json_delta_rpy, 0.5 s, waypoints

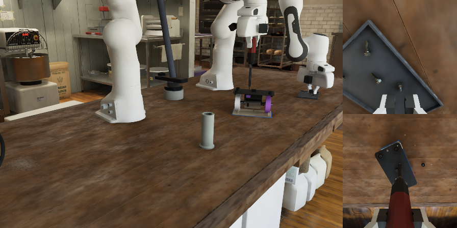R 400 21 288, 0 1 -100, 0 100 1, 27. L 526 484 29, 0 0 -100, 90 -44 0, 11. Camera 974 -1153 396, -62 72 -30, 76 65 0

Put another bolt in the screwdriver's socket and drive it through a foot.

{"right": {"position": {"x": -1.5, "y": -1.3, "z": -6.0}, "rotation": {"roll": 0.0, "pitch": -0.1, "yaw": 0.2}, "grip": 0.00}, "left": {"position": {"x": 1.3, "y": -1.5, "z": -12.0}}}
